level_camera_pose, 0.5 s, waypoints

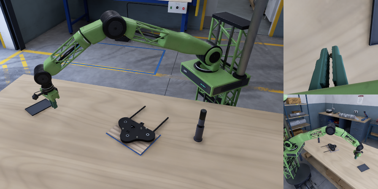R -523 869 1066, 4 100 5, -79 0 61, 8. Base. Camera 923, 0 59 81, 100 0 0
R369717516504600505421500561008 B500500500

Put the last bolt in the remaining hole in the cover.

R411717507497598481401500516000
